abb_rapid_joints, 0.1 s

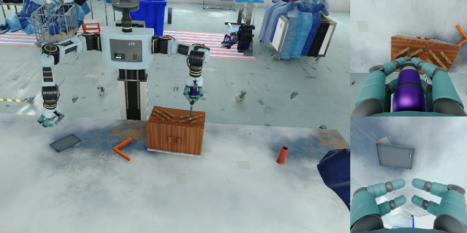R joints 92 39 -110 63 -87 86 -123, 555 -345 925, -14 -19 -97, 83 -56 -1, 10, tips 19 -13 109, 19 13 109, -19 13 109, -19 -12 109. L joints 95 56 -76 71 -92 109 -75, 531 400 1113, -3 -1 -100, -1 -100 1, 8, tips 18 12 130, 19 -12 130, -19 -5 128, -19 5 128. Torso joints 734. Base. Camera 1777 289 1832, -83 2 -56, -1 100 5
T_ROB_R: MoveAbsJ [92.0,39.2,-110.3,63.1,-87.3,85.5,-122.8], vmax, fine, tool0;
T_ROB_R: g_MoveTo 9.8;
T_ROB_R: Set_thumb [18.6,-13.1,108.8];
T_ROB_R: Set_index [18.6,12.8,109.0];
T_ROB_R: Set_middle [-18.6,12.6,108.7];
T_ROB_R: Set_ring [-18.6,-12.5,109.0];
T_ROB_L: MoveAbsJ [95.0,56.2,-76.4,71.2,-92.3,108.8,-75.2], vmax, fine, tool0;
T_ROB_L: g_MoveTo 7.5;
T_ROB_L: Set_thumb [18.4,11.8,129.5];
T_ROB_L: Set_index [18.6,-11.9,129.9];
T_ROB_L: Set_middle [-18.6,-5.3,128.0];
T_ROB_L: Set_ring [-18.6,4.6,128.3];
Set_torso [734.2];
Set_base [0.0,0.0,0.0];

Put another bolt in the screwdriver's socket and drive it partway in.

T_ROB_R: MoveAbsJ [92.1,38.6,-110.7,62.5,-87.8,86.0,-122.8], vmax, fine, tool0;
T_ROB_R: g_MoveTo 9.4;
T_ROB_R: Set_thumb [18.6,-12.9,108.6];
T_ROB_R: Set_index [18.6,12.7,108.7];
T_ROB_R: Set_middle [-18.6,12.7,108.6];
T_ROB_R: Set_ring [-18.6,-13.2,108.4];
T_ROB_L: MoveAbsJ [94.7,56.5,-76.7,72.1,-93.1,108.2,-75.0], vmax, fine, tool0;
T_ROB_L: g_MoveTo 0.0;
T_ROB_L: Set_thumb [15.8,-12.8,114.1];
T_ROB_L: Set_index [31.6,26.0,98.9];
T_ROB_L: Set_middle [-18.6,23.6,106.0];
T_ROB_L: Set_ring [-15.6,-23.4,108.3];
